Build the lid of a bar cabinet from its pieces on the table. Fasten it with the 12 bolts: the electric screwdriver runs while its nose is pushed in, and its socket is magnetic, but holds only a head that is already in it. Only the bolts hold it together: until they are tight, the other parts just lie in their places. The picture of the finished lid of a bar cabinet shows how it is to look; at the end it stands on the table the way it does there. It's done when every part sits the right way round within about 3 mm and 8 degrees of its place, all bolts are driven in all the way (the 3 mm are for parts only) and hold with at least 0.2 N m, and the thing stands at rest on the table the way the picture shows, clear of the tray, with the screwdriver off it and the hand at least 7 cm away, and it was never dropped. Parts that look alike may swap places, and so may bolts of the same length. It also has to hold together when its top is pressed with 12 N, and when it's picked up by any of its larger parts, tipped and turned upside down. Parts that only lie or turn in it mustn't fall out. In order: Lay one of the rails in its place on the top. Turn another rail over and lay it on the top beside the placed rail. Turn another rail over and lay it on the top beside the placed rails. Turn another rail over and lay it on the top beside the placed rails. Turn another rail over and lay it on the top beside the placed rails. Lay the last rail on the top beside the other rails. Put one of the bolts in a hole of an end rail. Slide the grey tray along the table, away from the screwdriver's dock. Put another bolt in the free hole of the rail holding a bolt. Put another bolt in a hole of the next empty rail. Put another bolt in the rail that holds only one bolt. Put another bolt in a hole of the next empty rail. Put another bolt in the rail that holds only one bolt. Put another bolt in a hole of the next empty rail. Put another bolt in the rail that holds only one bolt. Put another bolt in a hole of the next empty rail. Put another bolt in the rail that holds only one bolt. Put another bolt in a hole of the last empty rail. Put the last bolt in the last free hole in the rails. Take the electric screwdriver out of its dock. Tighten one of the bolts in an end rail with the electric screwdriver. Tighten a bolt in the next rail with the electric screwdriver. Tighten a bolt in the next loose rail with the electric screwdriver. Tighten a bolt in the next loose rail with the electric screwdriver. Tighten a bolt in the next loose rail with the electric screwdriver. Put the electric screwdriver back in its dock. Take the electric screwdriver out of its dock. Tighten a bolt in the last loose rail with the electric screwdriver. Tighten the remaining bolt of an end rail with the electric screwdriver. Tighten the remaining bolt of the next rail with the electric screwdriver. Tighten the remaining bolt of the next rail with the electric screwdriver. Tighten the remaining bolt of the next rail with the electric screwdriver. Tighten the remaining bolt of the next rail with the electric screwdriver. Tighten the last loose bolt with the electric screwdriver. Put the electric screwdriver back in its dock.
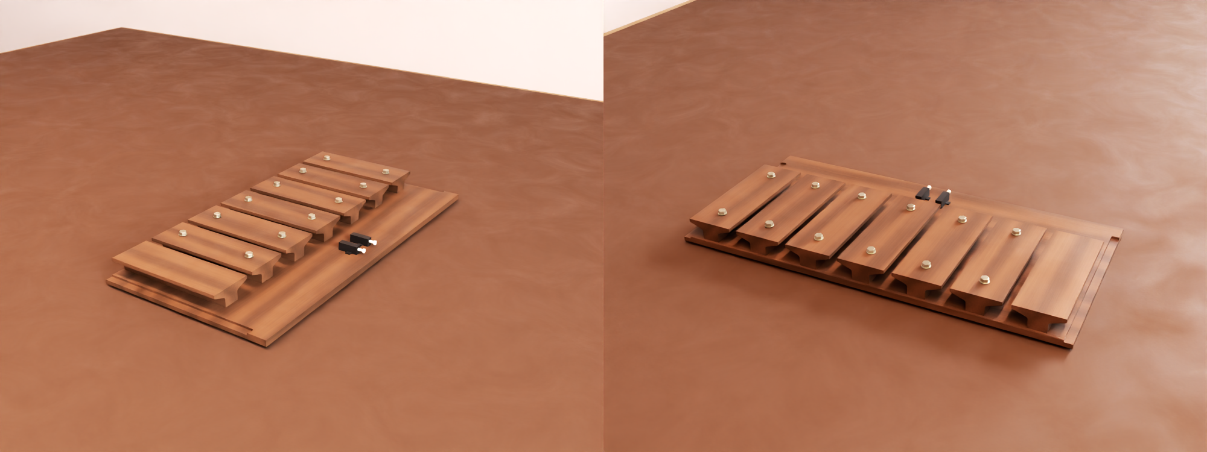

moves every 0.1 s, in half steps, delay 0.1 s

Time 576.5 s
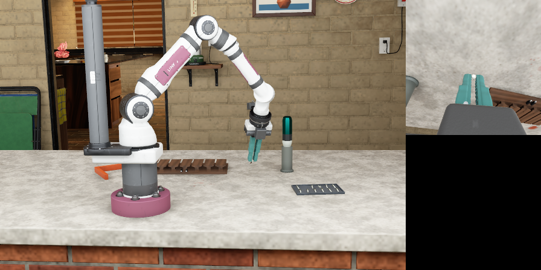C510 R533600686488594533402493483006

R414494552473482495500
R416498551472482493500
R416502551472482491500
R415502553472482491500
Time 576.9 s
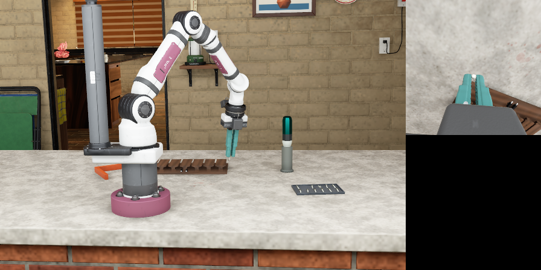C510 R515599697491599511404494472006

R411502556473482489500
R407502555473482487500
R406500553475484487500
R406500551475484485500
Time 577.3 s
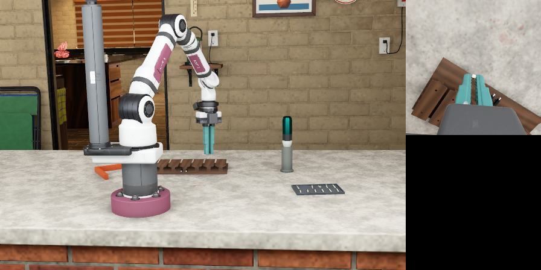C510 R499599707499600492408496462006

R408500551474482483500
R406502553476482482500
R408502553478482482500
R412506552478482480500
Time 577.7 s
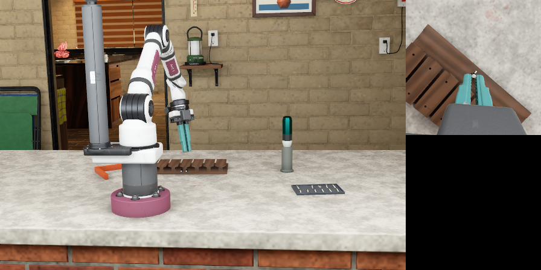C510 R478599719517595473414501450006

R418510549480482480500
R425516543484484481500
R436522537487488484500
R452524526489490488500
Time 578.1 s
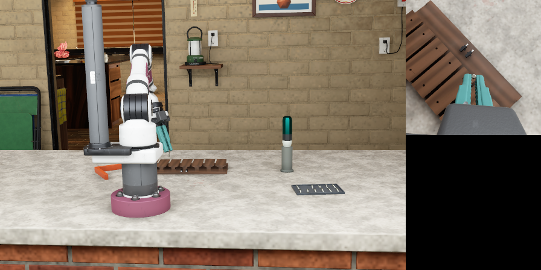C510 R462602729533587463420505440006

R469524516495494493500
R483524509497496496500
R495522505
hold
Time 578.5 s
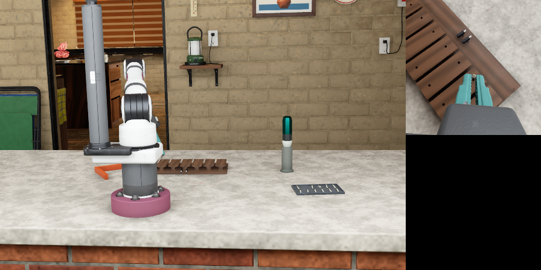C510 R458607731538584461423506437006

hold
hold
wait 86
R500502500
R500506500
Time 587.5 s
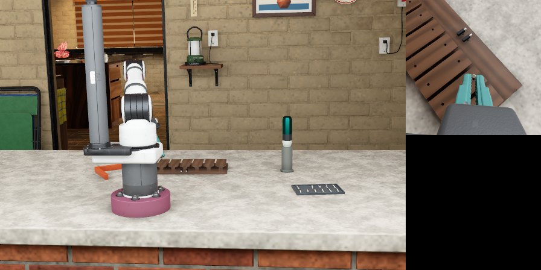C510 R458607731538584462423506437006

R500506500
R500506500
R500504500
R500504500
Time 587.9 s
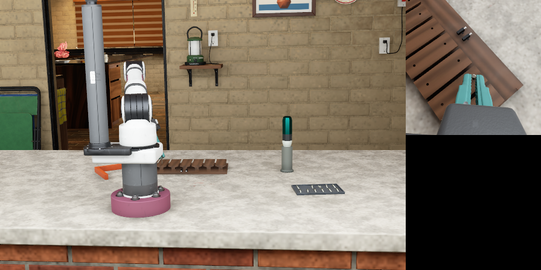C510 R458609731538584462423506437006

R502506500
R502506500
R500508500
R500510500
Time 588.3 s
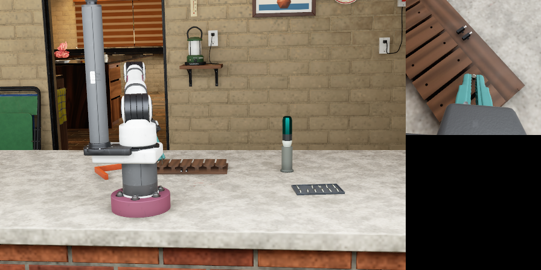C510 R458610731538584461423506437006

R500512500
R500512500
R500508500
hold
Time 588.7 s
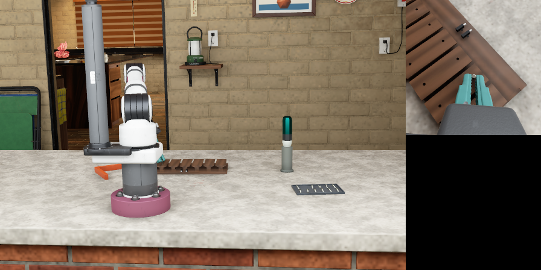C510 R458612731538584461422506437006

hold
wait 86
R500500500500500500514
R500500500500500500504
hold
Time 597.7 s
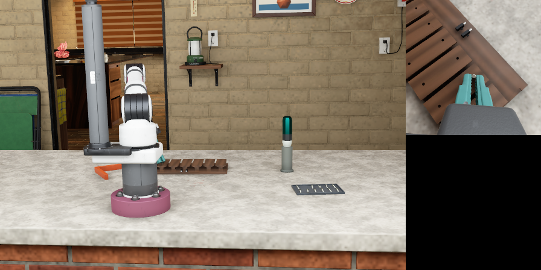C510 R458612731538584462423506437014

hold
hold
hold
R500498500
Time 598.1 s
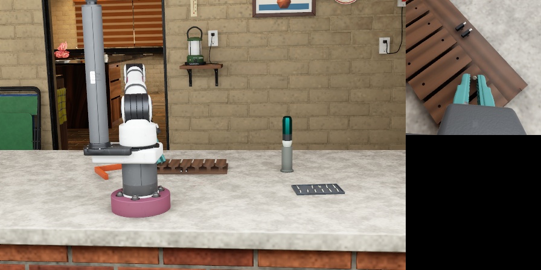C510 R458612731538584462423506437010

R502486500
R507476496498498502500
R529474484496496509500
R553478469495494515500
